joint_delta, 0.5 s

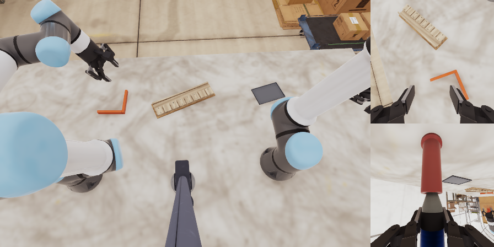R joints -93 10 118 74 50 -154, 336 -731 155, 68 58 -46, -65 76 0, 36. L joints -11 -15 124 105 70 -127, 439 275 211, 0 -34 -94, -91 40 -14, 67. Camera -100 -4 841, 41 -2 -91, -6 -100 0

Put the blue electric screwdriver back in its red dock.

R501504503509500503465
